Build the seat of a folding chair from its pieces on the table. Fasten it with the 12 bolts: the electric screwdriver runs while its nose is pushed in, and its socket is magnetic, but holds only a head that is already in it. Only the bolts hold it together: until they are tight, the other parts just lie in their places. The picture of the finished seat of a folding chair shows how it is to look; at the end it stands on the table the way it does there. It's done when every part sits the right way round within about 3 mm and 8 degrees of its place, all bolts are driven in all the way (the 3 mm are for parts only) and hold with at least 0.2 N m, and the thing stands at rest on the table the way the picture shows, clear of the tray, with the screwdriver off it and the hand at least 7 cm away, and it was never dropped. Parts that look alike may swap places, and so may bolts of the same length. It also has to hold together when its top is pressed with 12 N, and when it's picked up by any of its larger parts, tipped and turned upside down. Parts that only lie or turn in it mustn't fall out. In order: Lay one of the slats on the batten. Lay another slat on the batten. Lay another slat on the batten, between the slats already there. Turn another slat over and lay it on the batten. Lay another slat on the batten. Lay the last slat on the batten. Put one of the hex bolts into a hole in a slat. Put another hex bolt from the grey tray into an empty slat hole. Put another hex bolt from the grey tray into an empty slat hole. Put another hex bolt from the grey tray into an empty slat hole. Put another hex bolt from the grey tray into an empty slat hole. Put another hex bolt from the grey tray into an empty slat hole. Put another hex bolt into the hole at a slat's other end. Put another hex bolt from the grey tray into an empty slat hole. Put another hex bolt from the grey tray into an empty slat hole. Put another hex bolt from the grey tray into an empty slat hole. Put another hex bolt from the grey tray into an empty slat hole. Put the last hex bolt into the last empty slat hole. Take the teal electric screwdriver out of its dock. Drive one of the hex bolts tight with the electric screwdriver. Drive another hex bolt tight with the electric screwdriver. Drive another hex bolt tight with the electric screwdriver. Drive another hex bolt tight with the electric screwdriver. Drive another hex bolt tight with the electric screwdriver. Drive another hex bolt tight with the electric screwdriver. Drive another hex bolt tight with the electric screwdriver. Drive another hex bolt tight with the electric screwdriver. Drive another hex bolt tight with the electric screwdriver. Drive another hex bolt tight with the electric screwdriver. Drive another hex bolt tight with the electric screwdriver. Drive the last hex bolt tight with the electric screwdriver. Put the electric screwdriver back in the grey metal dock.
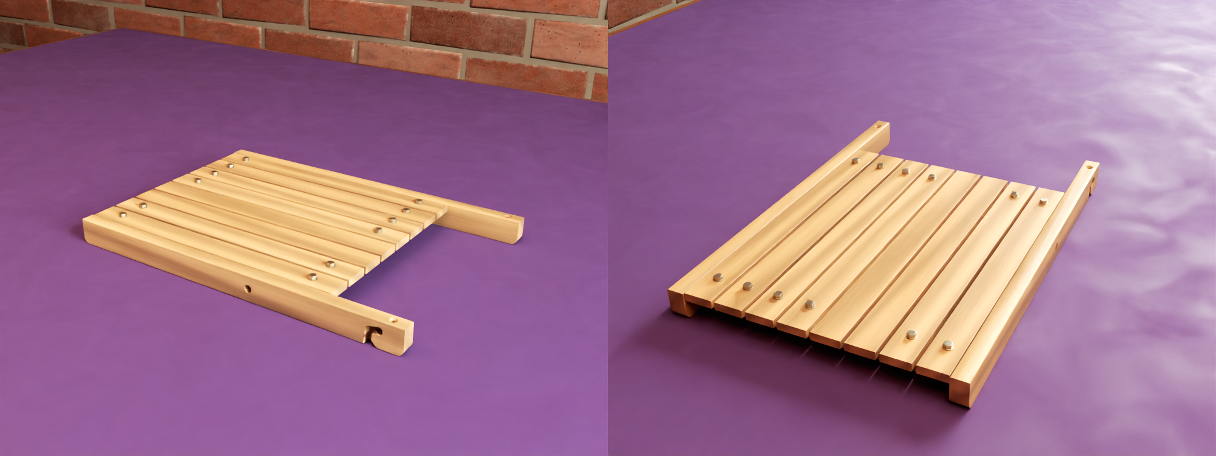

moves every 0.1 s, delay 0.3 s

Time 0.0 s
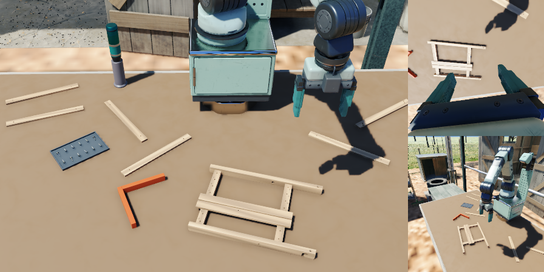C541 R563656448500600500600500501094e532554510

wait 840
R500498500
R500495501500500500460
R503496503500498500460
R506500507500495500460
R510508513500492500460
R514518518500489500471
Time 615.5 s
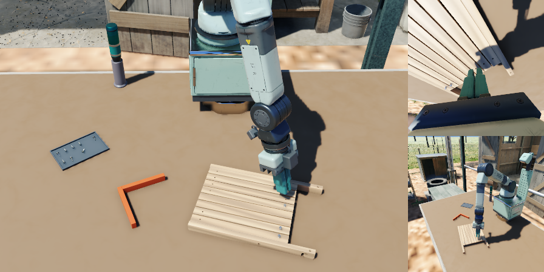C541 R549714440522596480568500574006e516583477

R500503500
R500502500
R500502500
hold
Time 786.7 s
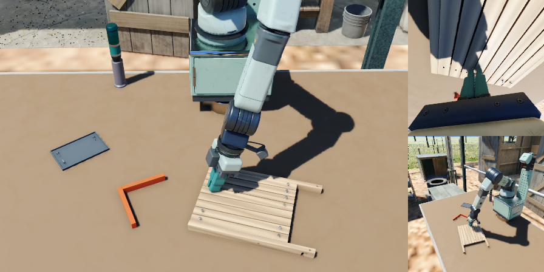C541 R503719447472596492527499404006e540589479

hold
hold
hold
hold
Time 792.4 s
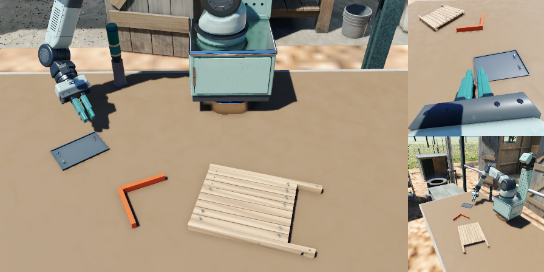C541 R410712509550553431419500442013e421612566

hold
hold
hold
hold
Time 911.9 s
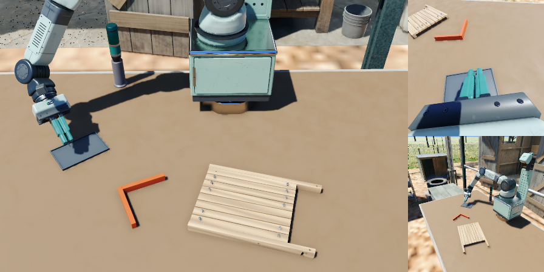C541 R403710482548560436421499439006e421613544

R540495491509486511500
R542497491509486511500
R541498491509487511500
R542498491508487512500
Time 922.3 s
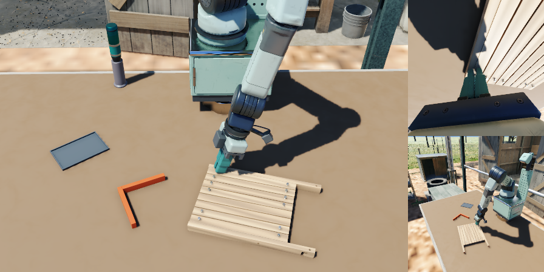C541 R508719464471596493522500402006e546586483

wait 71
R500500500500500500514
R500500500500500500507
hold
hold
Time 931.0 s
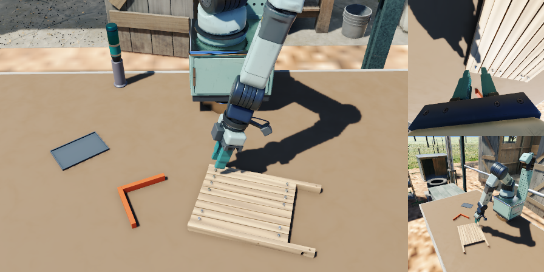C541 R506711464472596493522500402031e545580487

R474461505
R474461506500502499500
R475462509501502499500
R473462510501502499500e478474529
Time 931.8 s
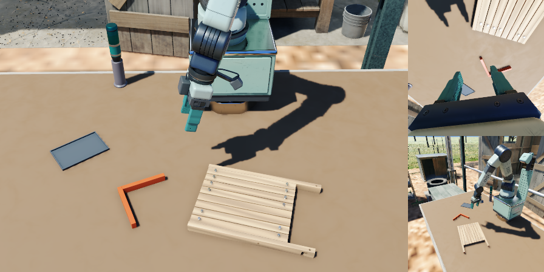C541 R486678470475597495517499401062e528554507

R466472516500503499500
R465479519500503499500
R465486521501504498500
R464493524501504498500
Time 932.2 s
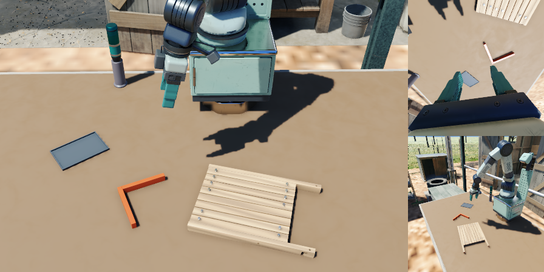C541 R472663475478597496513499401062e518546520

R465497528500504497500
R467499530500504497500
R468499532501504498500
R469499532501504498500
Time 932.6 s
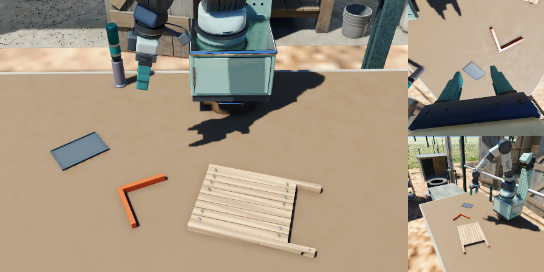C541 R457658485481598498507500400062e510543527

R470500534500504497500
R473501537500504497500
R475501540500505498500
R477502541500504498500
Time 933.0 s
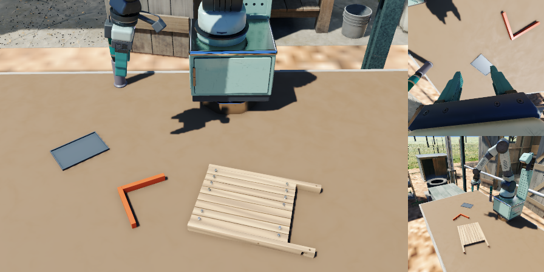C541 R443658499485599500501500400062e503543529

R479502543500504498500
R482502544500504498500
R485502544501504497500
R488504543501504497500
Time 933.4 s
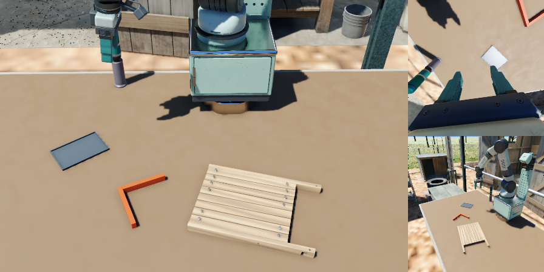C541 R432658517489599500495499400062e496543531

R491505543500504498500
R493507545500504498500
R495508545500504497500
R496506546500504497500
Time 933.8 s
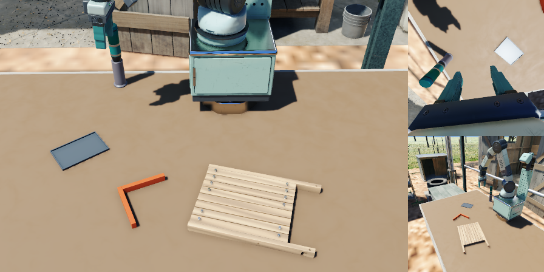C541 R426660536493600501489500401062e489544534

R497503544500503498500
R499501543500503498500
R501500541500503498500
R500502534500503499500
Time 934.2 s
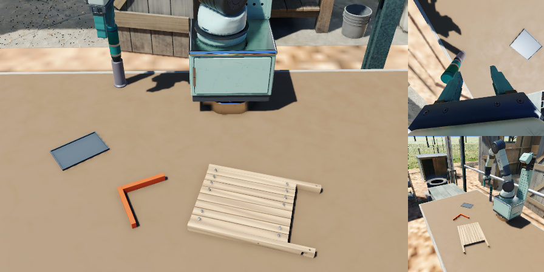C541 R423662556497600500483500401062e481546537

R499504524500502499500
R499504513
R500504505
R500503501
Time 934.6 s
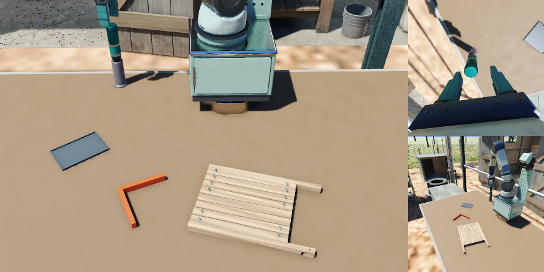C541 R423663572499600500479499402062e475547542

hold
hold
hold
hold
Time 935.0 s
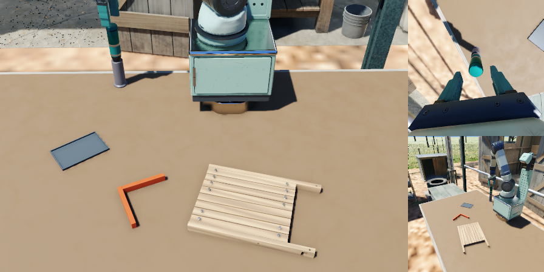C541 R423665575500600500479500402062e472548543

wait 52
R500501500
R500503500
R500507501
R500513501
R500519502
R499522501
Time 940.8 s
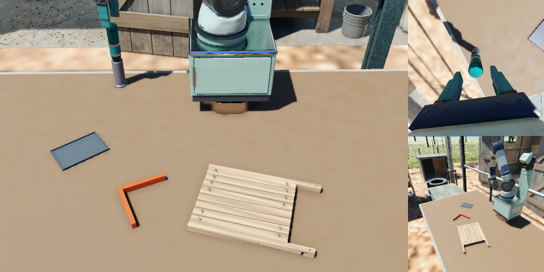C541 R423665574500600500479500402062e472549543

R499525501
R499526500
R499525500500500500488
R500520500
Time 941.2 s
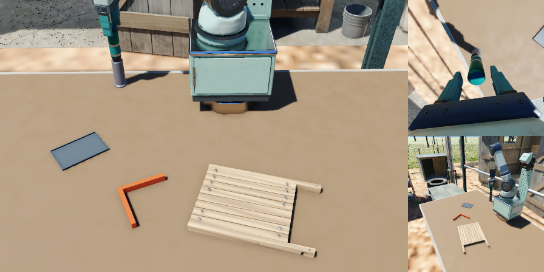C541 R423674575500600500479500402062e465552543

R501514500
R500509500
R500505500
hold
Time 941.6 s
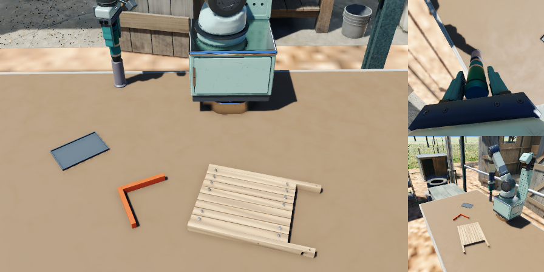C541 R423684575500600500479500402050e457557545

R500500500
R499500500500500500460
R500500500500500500460
R500500500500500500460
R500500500500500500461
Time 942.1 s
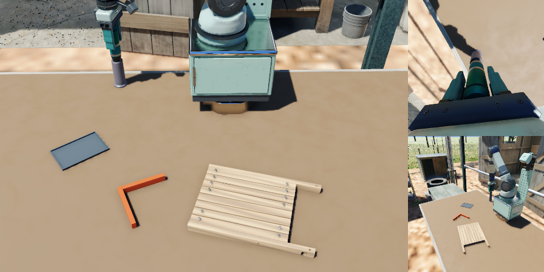C541 R423686575500600500479500402050e455558546

hold
hold
hold
hold
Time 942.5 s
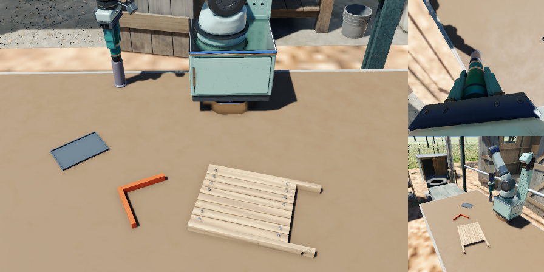C541 R423686575500600499479499402037e455558546

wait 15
R500499500
R500495500
R501489500
R501479500
R500468500
R499461500
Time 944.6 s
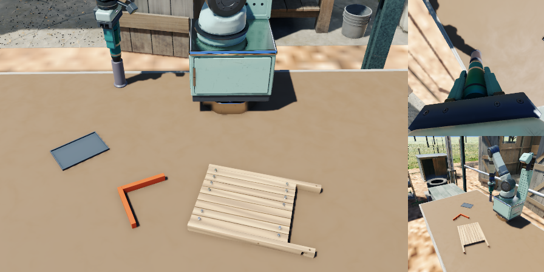C541 R423685575500600500479500402037e456558546

R499459500
R499460499
R500461497
R500466489500498500500
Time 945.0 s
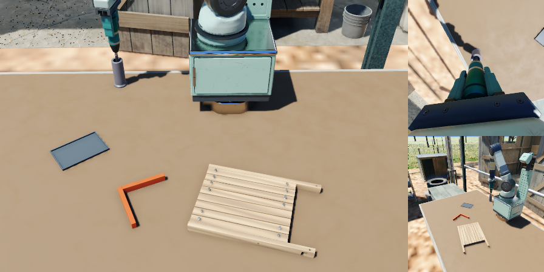C541 R423673575500600500479500402037e465552543

R499474480500497500500e524491497
R499485470500495500500
R499494461500493500500
R500499457500491500500
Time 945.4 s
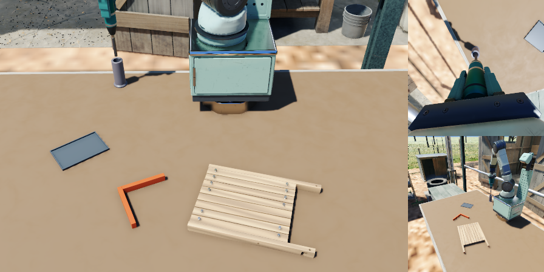C541 R423657573500600500480500402037e478546544

R501500454500491500500
R504499451500491500500
R507497451499490500500
R509496451499490500500
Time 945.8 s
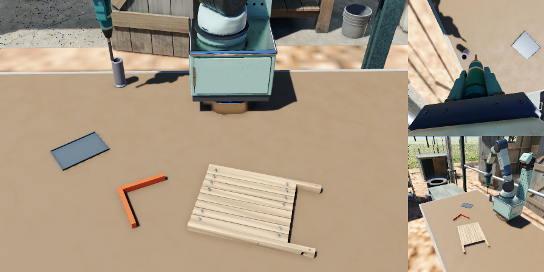C541 R423653557500600500490500401037e485544541

R510496452500490500500
R513497453500489500500
R515499455499490500500
R518499455499490500500
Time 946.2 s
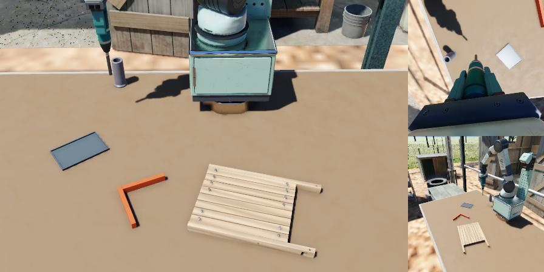C541 R425653538500600500503500400037e490543537

R521499456500489500500
R525499457500489500500
R527498459499489500500
R529499461499489500500
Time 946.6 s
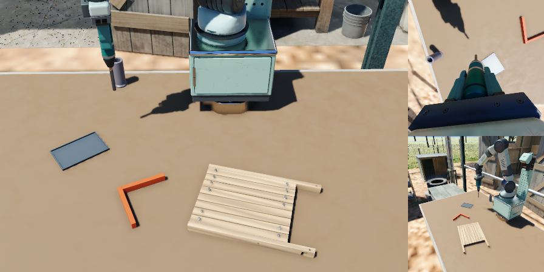C541 R432652515500600500520500402037e494543534

R531500463500489500500
R532500466500490500500
R534500467500490500500
R537502469500489500500
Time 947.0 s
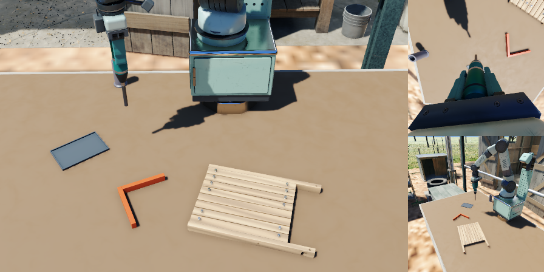C541 R444652497500600500537500407037e498543532

R538504471500489500500
R539506473500490499500
R541509475500490499500
R541514478499491500500
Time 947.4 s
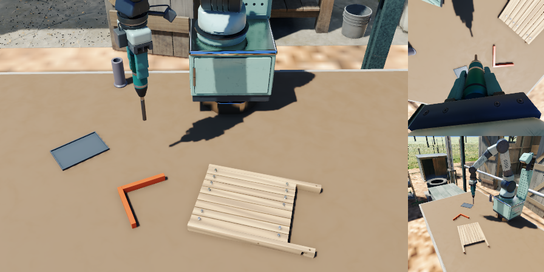C541 R459653483499600500551500414037e502543529

R541519481499491500500
R541521483500492500500
R540522484500492500500
R538523486500492500500
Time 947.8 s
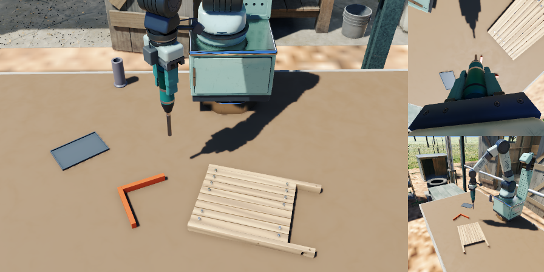C541 R477658472500600500563500422037e507544525

R535524489500493499500
R529523492500495499500
R520520494500496500500
R511513497
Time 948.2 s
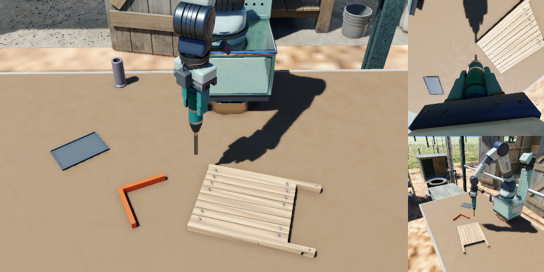C541 R494668465499600500572500431037e512548516

R504508499
hold
hold
R500499500
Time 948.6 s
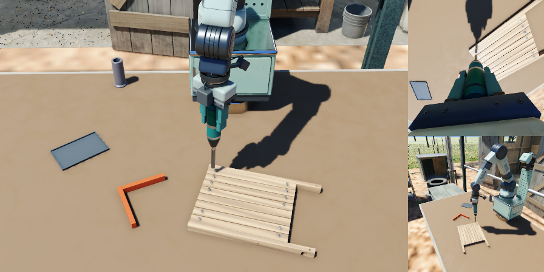C541 R504677462500600500577500436037e515552508

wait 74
R501499501
R502500502
R503501503
R503502504
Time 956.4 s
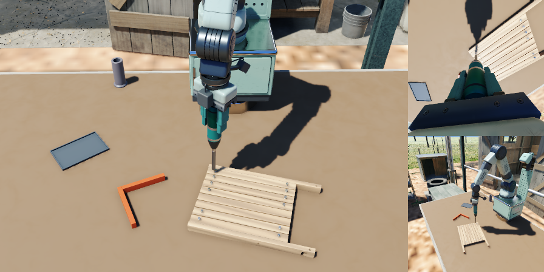C541 R504678462500600500576500436037e515553507

R502502503
R501502502
R501502501
R500502500
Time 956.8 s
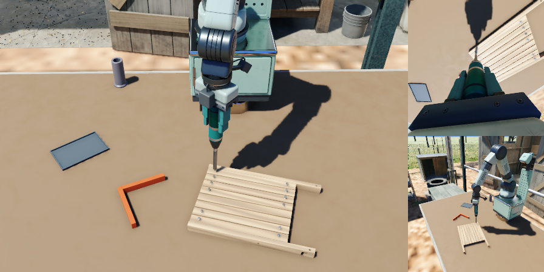C541 R505679463500600500576500436037e516552508

R500502500
R500503500
R500504500
hold
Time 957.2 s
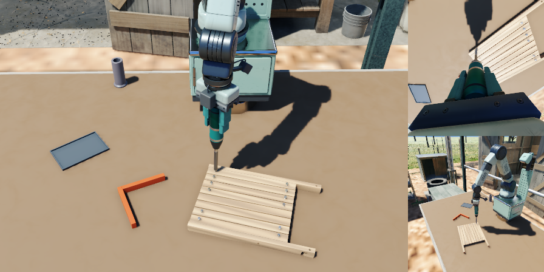C541 R505680464500600499576500436037e516553507

R500503500
R500504501
R500504500
hold
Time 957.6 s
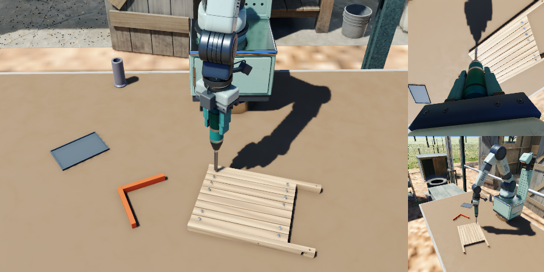C541 R505681463500600499576500436037e516553506

R500503500
hold
R500503501
hold
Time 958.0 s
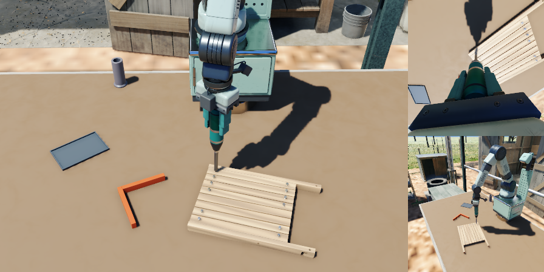C541 R505681463500600500576500436037e516554506

R500503501
R500503500
hold
hold
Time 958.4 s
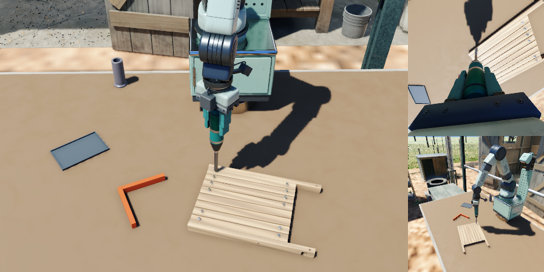C541 R505682463500600500576500436037e516554506

R499503501
hold
R500503501
R500504500
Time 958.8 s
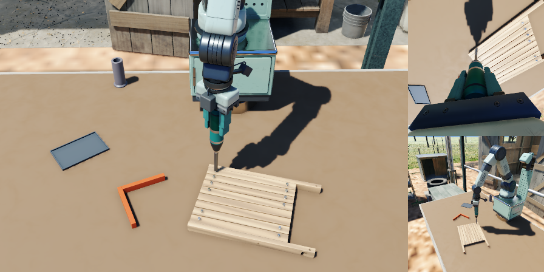C541 R506682463500600500576500436037e516554506

hold
hold
hold
hold
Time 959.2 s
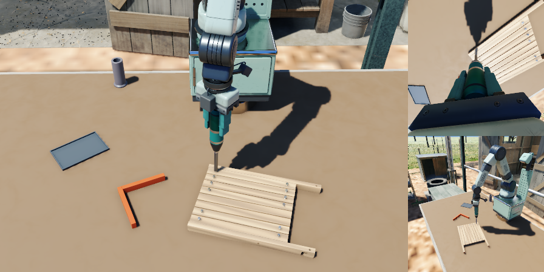C541 R505682463500600500576500436037e515554505

hold
R500504501
hold
hold
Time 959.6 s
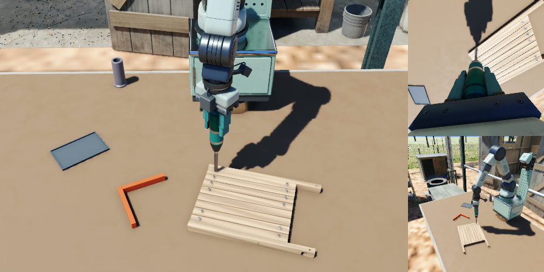C541 R505682463500600500576500436037e515554505

hold
R500504500
hold
hold
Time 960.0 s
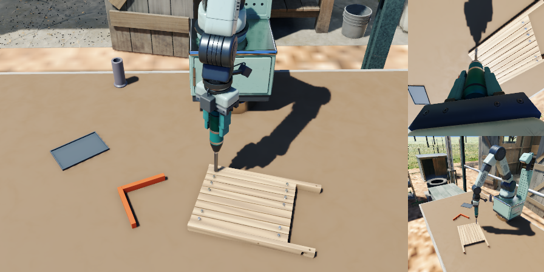C541 R505682463500600500576500436037e515554505

hold
hold
hold
R500504501
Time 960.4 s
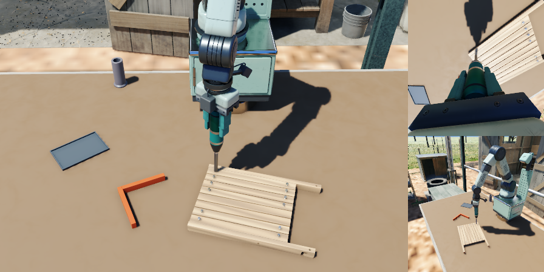C541 R505683463500600500576500436037e515554505

hold
R500504500
R500505500
hold
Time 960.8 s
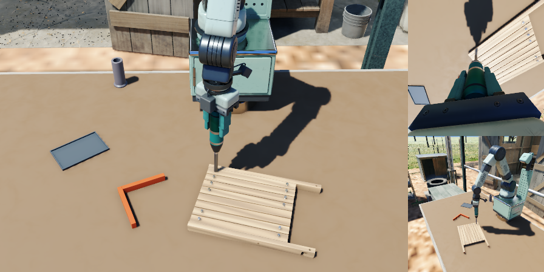C541 R505683463500600500576500436037e515554505

hold
hold
hold
hold
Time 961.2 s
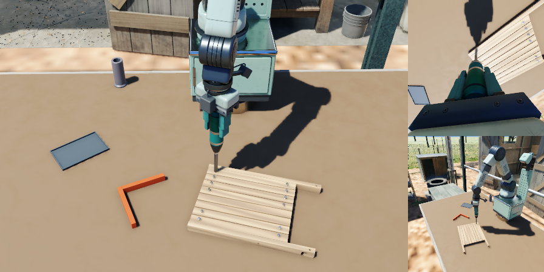C541 R505683463500600500577500436037e516554505

hold
hold
hold
hold
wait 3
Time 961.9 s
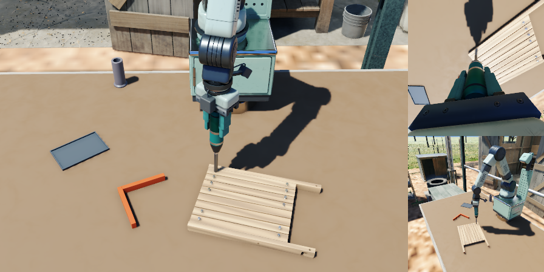C541 R505683463500600500576500436037e515554505

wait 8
R500504499500500500500
R500501497502500500500
R500500494505500500500
R499500488508500500500
R499502483512500499500e507518476
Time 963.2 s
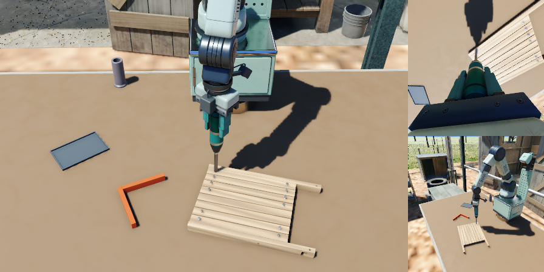C541 R505683463500600501576501436037e515555504

R499504480514500499500
R499506479515500499500
R499508478516500499500
R499508479514500499500
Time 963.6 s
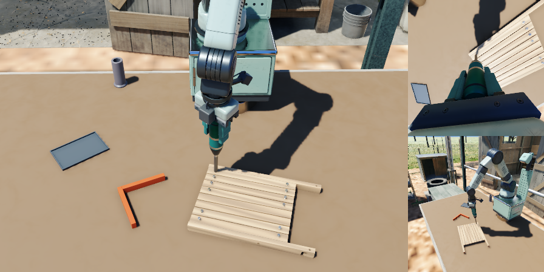C541 R505682457501599517577510436037e517559498

R499508482512500500500
R499505487508500500500
R499502491505500500500
R499499495502500500500
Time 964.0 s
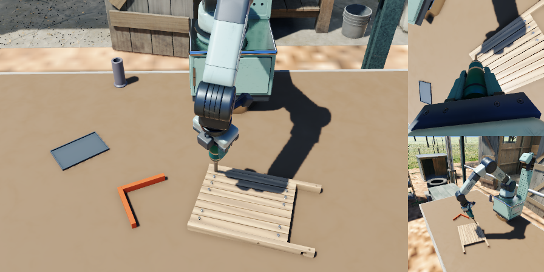C541 R505685448502591541577524441037e518574483

R500495498500500500500
R500492502498500500500
R500491505496500500500
R500490507493500500500
